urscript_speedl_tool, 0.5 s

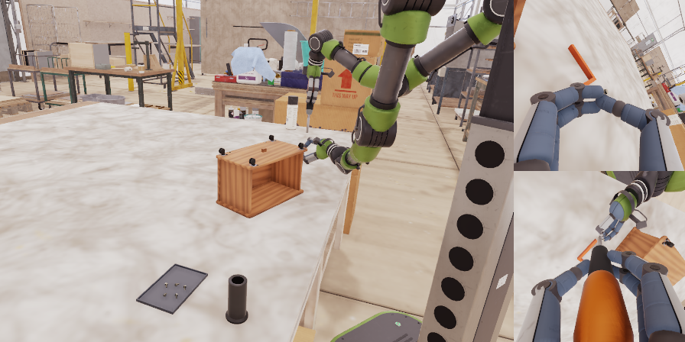R 232 257 1540, -8 97 -24, 2 -24 -97, 19, tips 0 -18 145, 12 19 146, -12 16 146. L 198 463 1482, -80 29 52, 22 -67 71, 0, tips 0 4 128, 12 -4 130, -12 -5 130. Base. Camera 565, 1 35 94, 100 -4 0

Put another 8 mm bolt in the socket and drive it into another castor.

speedl(in_tool([-0.029, 0.013, 0.068, 0.00, 0.00, 0.00]), a=5) # right
rq_move(247) # right
set_thumb([0.000, 0.000, 0.000]) # right
set_index([0.000, 0.000, 0.000]) # right
set_middle([0.000, 0.000, 0.000]) # right
speedl(in_tool([0.001, 0.000, 0.000, 0.00, 0.00, 0.00]), a=5) # left
rq_move(254) # left
set_thumb([0.000, 0.000, 0.000]) # left
set_index([0.000, 0.000, 0.000]) # left
set_middle([0.000, 0.000, 0.000]) # left
set_base([0.000, 0.000, 0.000])
